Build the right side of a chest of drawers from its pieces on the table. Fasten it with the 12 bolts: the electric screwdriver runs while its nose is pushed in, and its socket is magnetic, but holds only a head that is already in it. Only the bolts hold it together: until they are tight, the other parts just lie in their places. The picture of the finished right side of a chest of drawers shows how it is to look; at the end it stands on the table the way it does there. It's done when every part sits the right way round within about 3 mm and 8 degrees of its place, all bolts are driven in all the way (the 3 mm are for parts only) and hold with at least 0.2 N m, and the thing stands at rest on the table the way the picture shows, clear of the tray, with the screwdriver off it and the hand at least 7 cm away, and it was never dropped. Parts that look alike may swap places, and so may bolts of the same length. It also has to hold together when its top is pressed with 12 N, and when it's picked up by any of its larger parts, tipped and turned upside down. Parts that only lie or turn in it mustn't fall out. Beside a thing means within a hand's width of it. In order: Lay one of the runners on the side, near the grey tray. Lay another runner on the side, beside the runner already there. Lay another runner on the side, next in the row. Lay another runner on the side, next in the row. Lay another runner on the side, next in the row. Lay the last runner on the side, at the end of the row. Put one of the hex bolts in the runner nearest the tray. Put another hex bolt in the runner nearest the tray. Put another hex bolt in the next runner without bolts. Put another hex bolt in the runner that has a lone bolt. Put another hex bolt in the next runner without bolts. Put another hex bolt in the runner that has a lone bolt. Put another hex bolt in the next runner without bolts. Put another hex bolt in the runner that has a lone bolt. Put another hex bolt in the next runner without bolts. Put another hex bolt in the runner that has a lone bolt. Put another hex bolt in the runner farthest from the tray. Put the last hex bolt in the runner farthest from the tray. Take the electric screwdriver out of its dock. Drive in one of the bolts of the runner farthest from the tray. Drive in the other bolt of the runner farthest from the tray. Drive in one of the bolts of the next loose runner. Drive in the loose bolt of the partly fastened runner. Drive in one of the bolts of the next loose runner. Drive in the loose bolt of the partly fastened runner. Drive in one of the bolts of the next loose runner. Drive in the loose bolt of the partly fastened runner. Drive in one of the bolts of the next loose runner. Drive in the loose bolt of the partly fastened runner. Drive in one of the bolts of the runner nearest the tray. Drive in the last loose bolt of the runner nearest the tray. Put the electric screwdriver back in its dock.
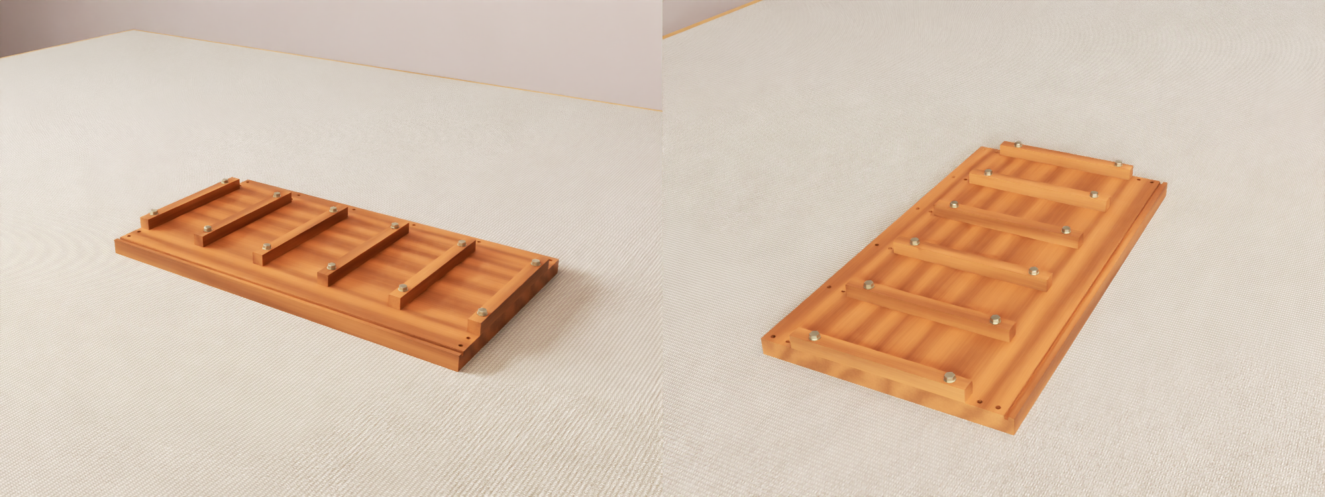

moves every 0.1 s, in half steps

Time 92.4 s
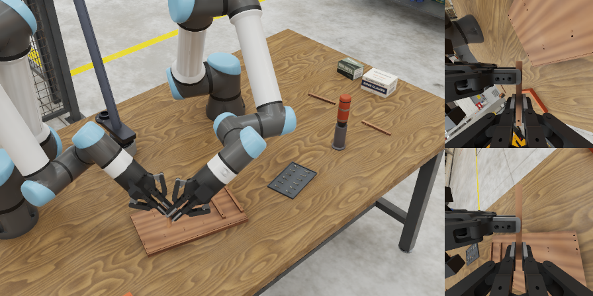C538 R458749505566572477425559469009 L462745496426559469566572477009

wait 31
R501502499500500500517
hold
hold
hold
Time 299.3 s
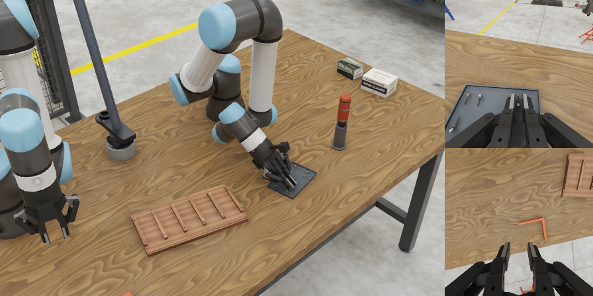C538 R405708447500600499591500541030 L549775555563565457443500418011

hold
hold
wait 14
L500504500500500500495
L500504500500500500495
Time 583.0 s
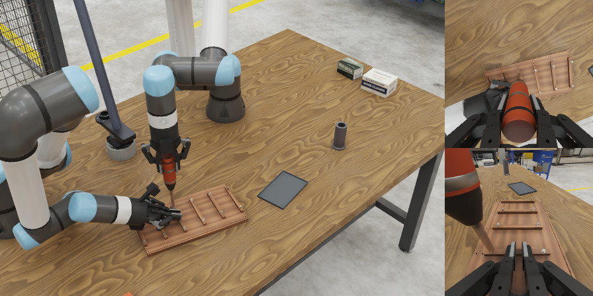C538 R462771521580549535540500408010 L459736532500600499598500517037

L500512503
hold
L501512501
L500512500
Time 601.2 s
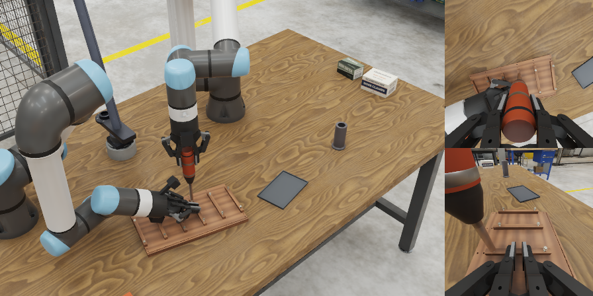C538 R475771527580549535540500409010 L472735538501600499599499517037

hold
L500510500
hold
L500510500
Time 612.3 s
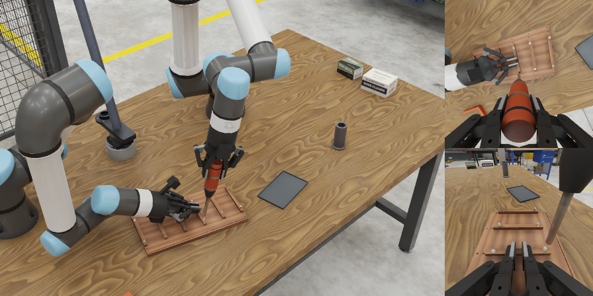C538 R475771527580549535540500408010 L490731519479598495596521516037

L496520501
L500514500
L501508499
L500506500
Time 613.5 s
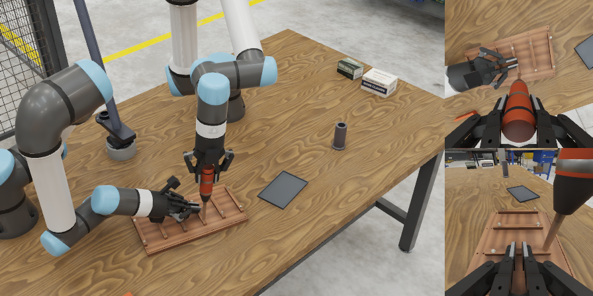C538 R475771527580549535540500408010 L485735518492600497598509517037

L476502496503500483500
L477506497501500487500
L487510499501500493500
L497512500
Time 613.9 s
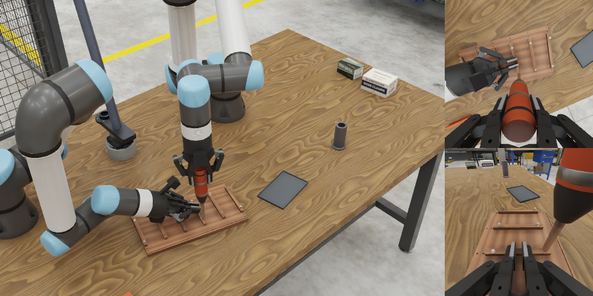C538 R475771527580549535540500408010 L481735517501600498599500517037

L500512500
hold
hold
hold
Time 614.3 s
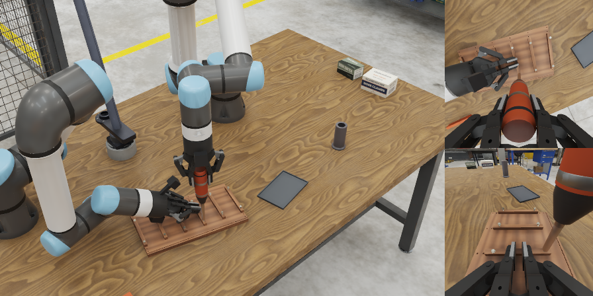C538 R475771527580549535540500408010 L481736517500600498599500517037

L500510500
hold
L500510500
hold
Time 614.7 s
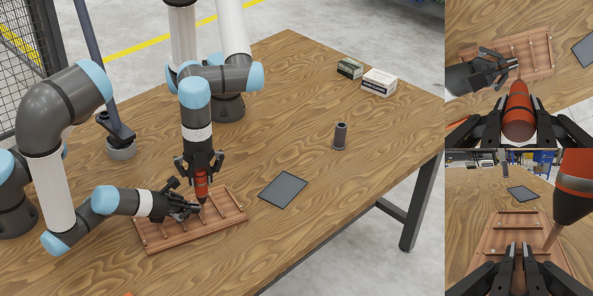C538 R475771527580549535540500408010 L481736517500600498599500517037

L500510500
L501510499
hold
L503510500
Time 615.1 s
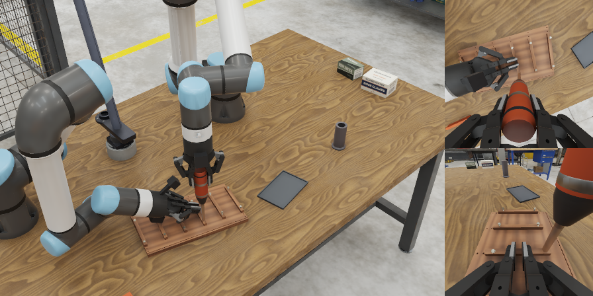C538 R475771527580549535540500408010 L481736517500600499599500517037

L501510501
hold
hold
L500512500
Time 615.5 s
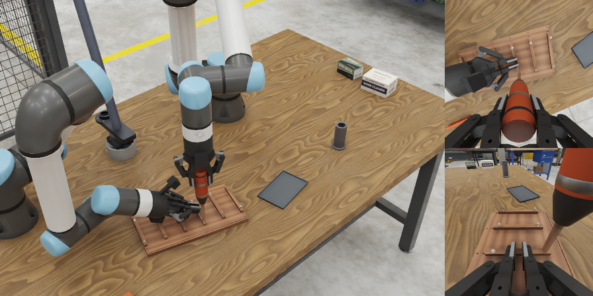C538 R475771527580549535540500408010 L481736517500600498599500517037

hold
hold
L501512501
hold
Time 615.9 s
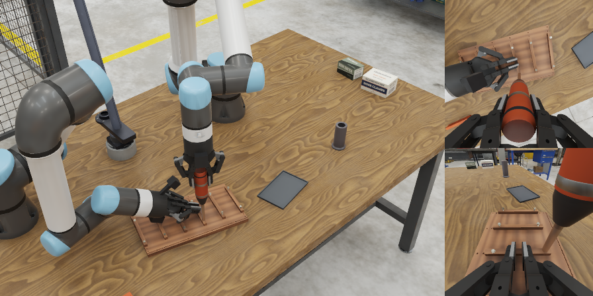C538 R475771527580549535540500408010 L481736517500600498599501517037

L501514501
hold
hold
L501514501
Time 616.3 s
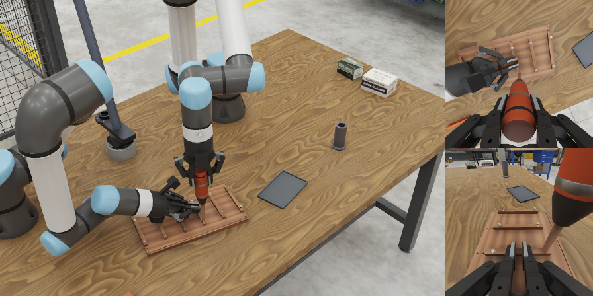C538 R475771527580549535540500408010 L481736517500600498599501517037

hold
L501514501
hold
hold
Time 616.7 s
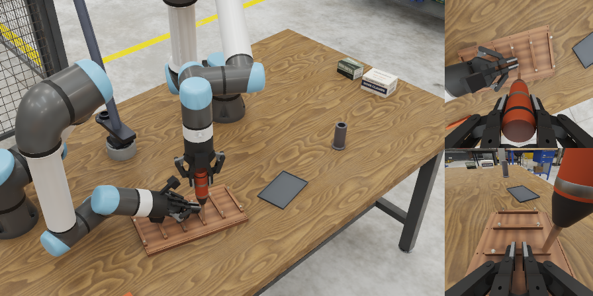C538 R475771527580549535540500408010 L481737517500600498599501517037

hold
hold
hold
hold
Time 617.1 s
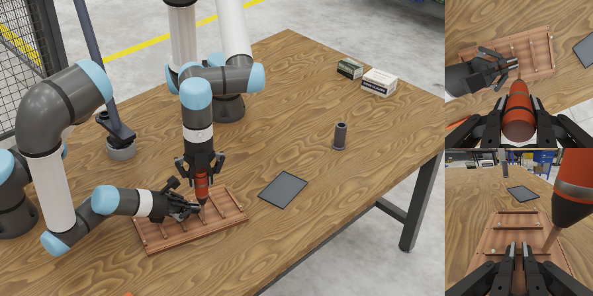C538 R475771527580549535540500408010 L481737517499600498599501517037

hold
hold
L501512501
hold
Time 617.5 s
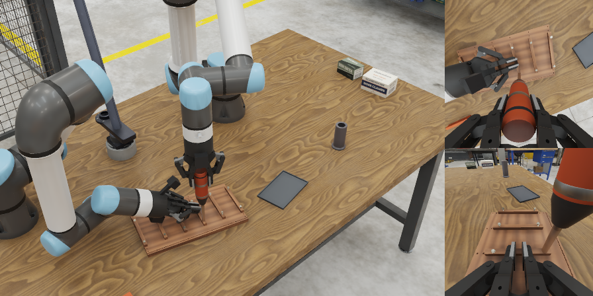C538 R475771527580549535540500408010 L481737517500600498599501517037

hold
hold
hold
hold
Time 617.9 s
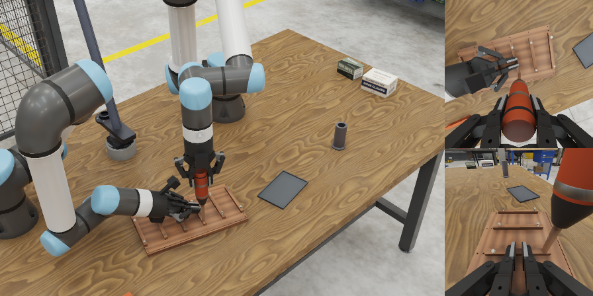C538 R475771527580549535540500408010 L481737517500600498599501517037

hold
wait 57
L501508501
L501498501
L501484501
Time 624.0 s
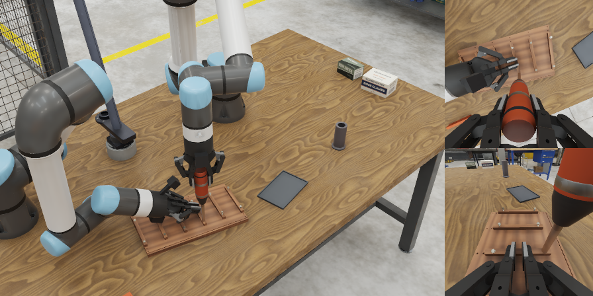C538 R475771527580549535540500408010 L481736517500600498599501517037

L503472500
R500504500 L511462500500500503500
R503498500 L531468506499500510500
R513492504 L554480514499500516500
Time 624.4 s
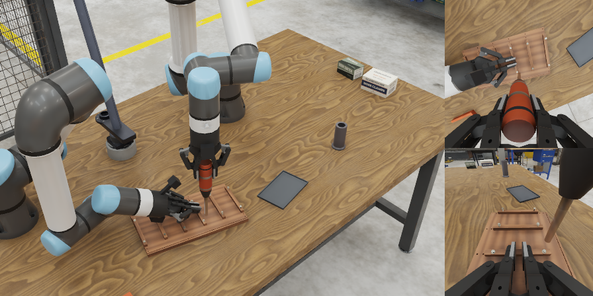C538 R476771527579550535540501408010 L486730518495600497598505517037

R534492514 L568490520498500518500
R548496523 L573490520497500517500
R552498524 L565492517497500514500
R547500521 L548494514499500513500
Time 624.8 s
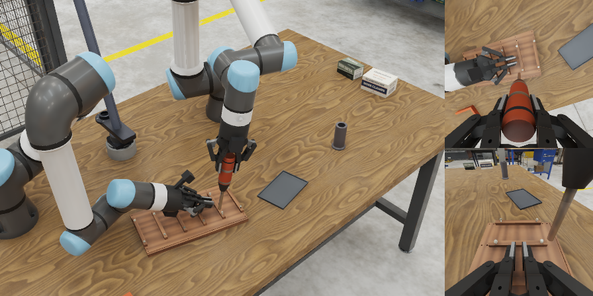C538 R486770532579550535541501409010 L501729523483598495597518516037

R530506513 L534494511500500508500
R514510506 L523496509499500504500
R504510501 L510498504
R500510500 L504498501
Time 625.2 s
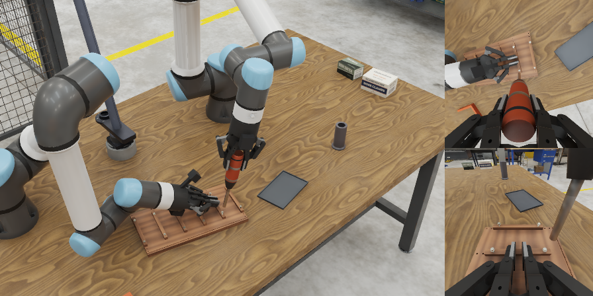C538 R489771533579550535541500409010 L505728524479598494596521516037

R500510500
hold
hold
R501510499500500503500
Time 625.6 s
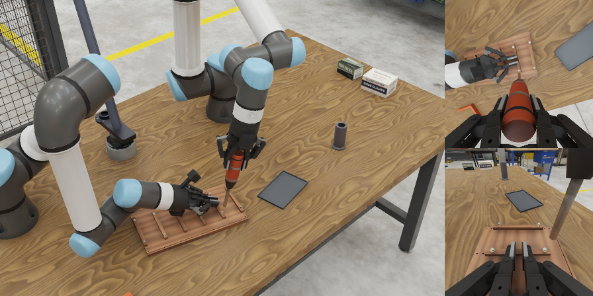C538 R489771533580549535541500409010 L505728524479598494596521516037

hold
hold
hold
hold
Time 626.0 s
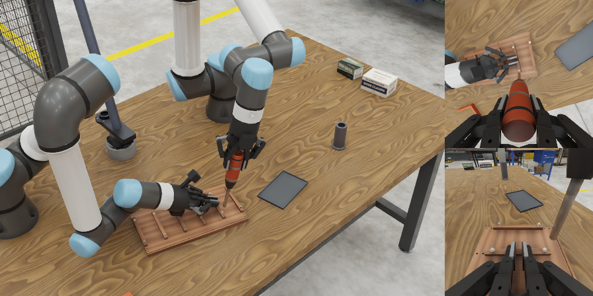C538 R489771533579549536541500409010 L505728524480598494596521516037

hold
hold
hold
hold
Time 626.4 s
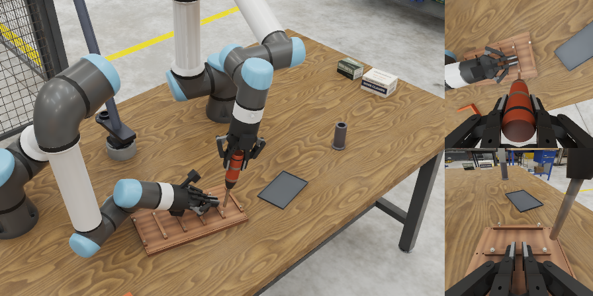C538 R489771533579549536541500409010 L505728524479598494596521516037

hold
hold
hold
hold
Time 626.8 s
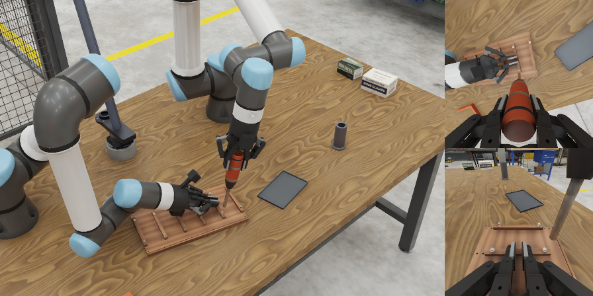C538 R489771533579549536541500409010 L505728524480598494596521516037

hold
hold
hold
hold
hold
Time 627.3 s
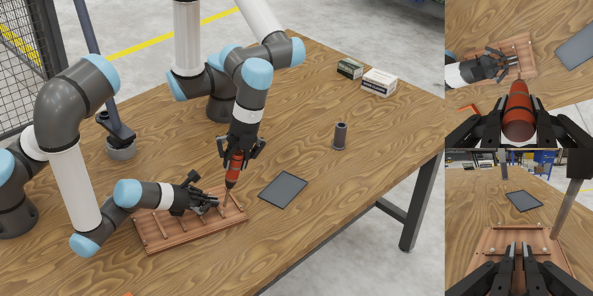C538 R489771533579549536541500409010 L505728524479598494596521516037

hold
hold
hold
hold
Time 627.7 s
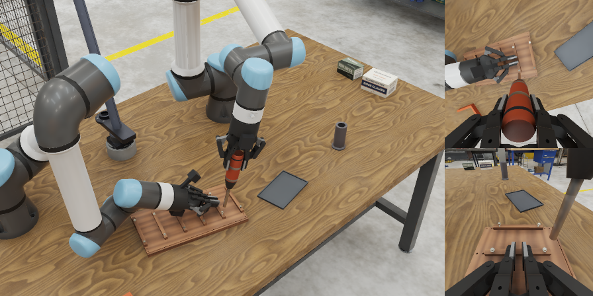C538 R489771533579549536541500409010 L505728524480598494596521516037

hold
hold
hold
hold
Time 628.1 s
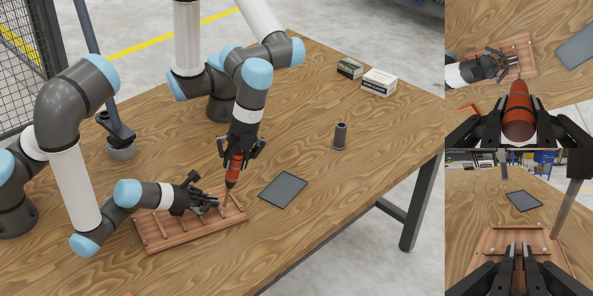C538 R489771533579549536541500409010 L505728524479598494596521516037

hold
hold
hold
hold
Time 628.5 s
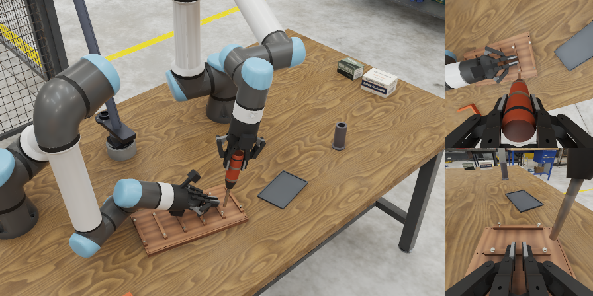C538 R489771533579549536541500409010 L505728524480598494596521516037

hold
hold
hold
hold
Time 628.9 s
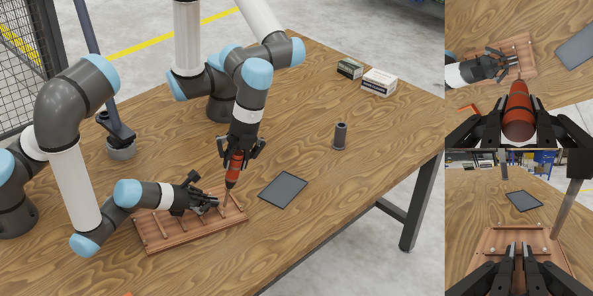C538 R489771533579549536541500409010 L505728524480598494596521516037

hold
hold
hold
hold
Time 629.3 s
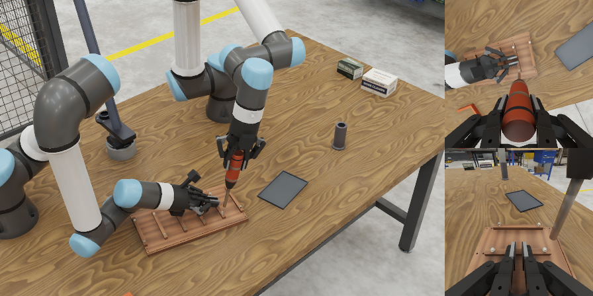C538 R489771533579549536541500409010 L505728524479598494596521516037

hold
hold
hold
hold
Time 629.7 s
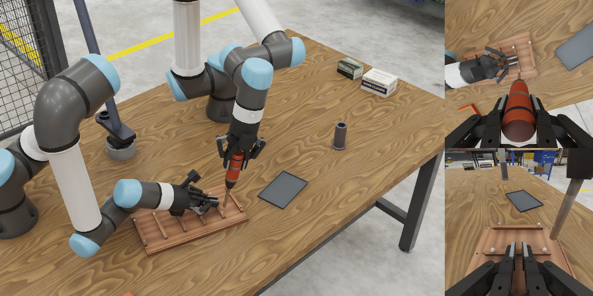C538 R489771533579549536541500409010 L505728524480598494596521516037

hold
hold
hold
hold
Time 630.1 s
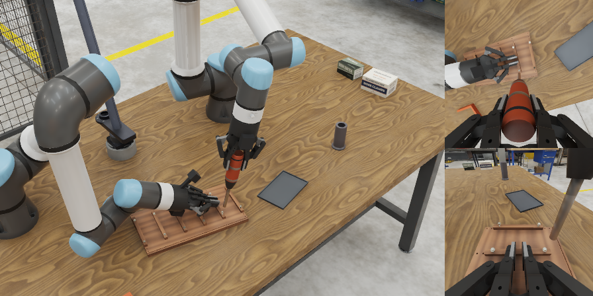C538 R489771533579549536541500409010 L505728524480598494596521516037

hold
hold
hold
hold
hold
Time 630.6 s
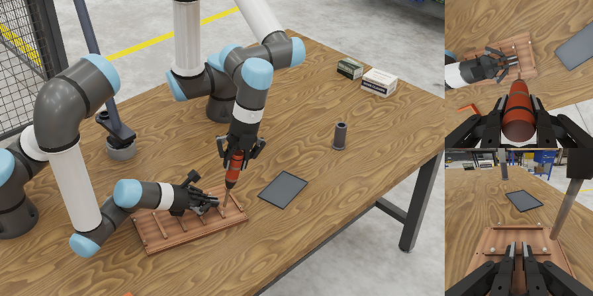C538 R489771533579549536541500409010 L505728524479598494596521516037

hold
hold
hold
L499502501
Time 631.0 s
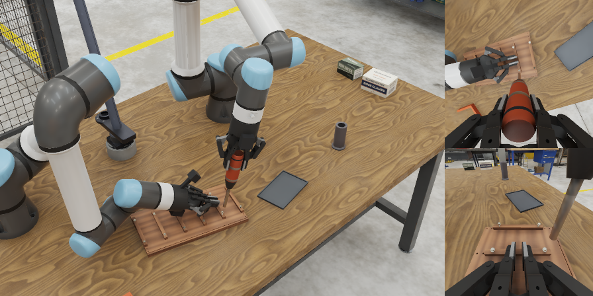C538 R489771533579549536541500409010 L505728524480598494596521516037

L497506503
L494514503
L494522503
L497524503
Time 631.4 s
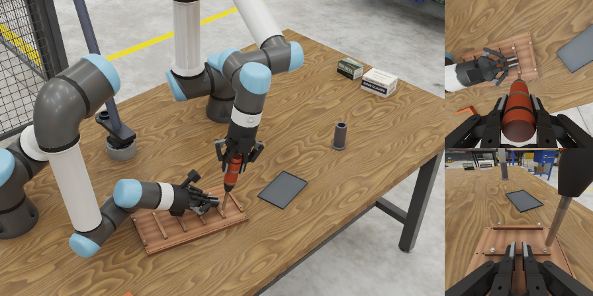C538 R489771533579549536541500409010 L503733525479598495596521516037

L500518503
L501512499
L501510499
L500506500
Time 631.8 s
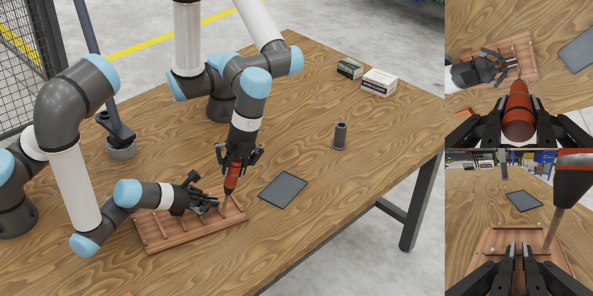C538 R489771533579549536541500409010 L504735525479598495596522516037

L497504500
L496502499
L493502499
L490500499501500496500
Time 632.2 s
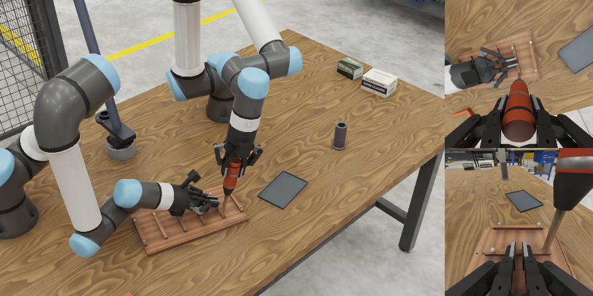C538 R489771533579549536541500409010 L503735524481598495597520516037

L483498500503500492500
L476498498503500486500
L473500496503500483500
L473504496503500483500
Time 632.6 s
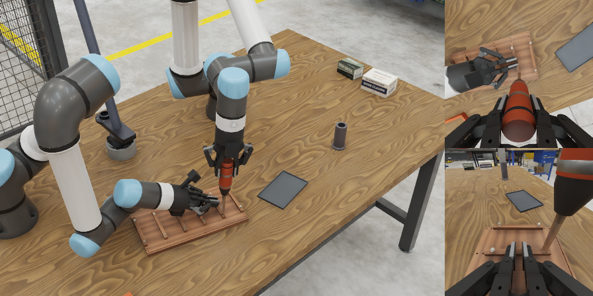C538 R489771533579549536541500409010 L498735524493600497598507517037

L476508496503500486500
L483510497501500490500
L493512499
hold
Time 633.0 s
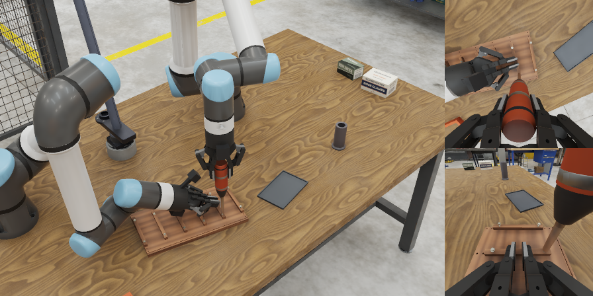C538 R489771533579549536541500409010 L495735523500600498599500517037

hold
hold
L501510501
hold
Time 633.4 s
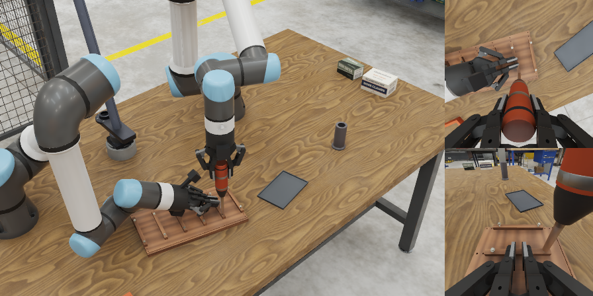C538 R489771533579549536541500409010 L495736523499600498599501517037

L499508501
hold
L497510500
L500510500
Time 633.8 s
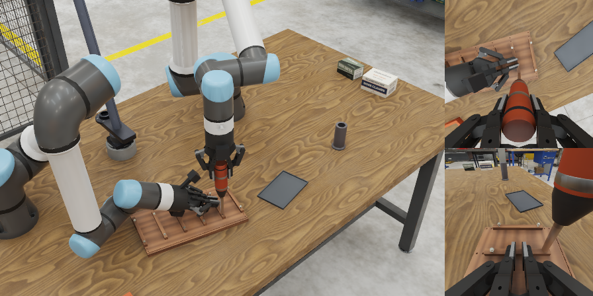C538 R489771533580549536541500409010 L495736523500600498599500517037

L500510500
L501510501
hold
L500510500
